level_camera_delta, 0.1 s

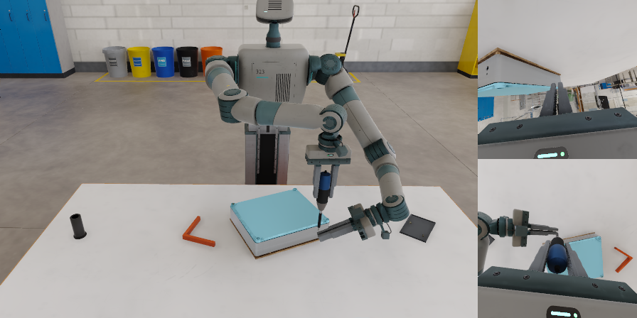R 267 628 974, 0 100 2, -100 0 -3, 37. L 280 802 972, -89 46 1, -2 0 -100, 6. Base. Camera 896, 0 46 89, 100 1 0

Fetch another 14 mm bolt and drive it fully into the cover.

R500499500500500500463 L500500500500500500502 B500500500
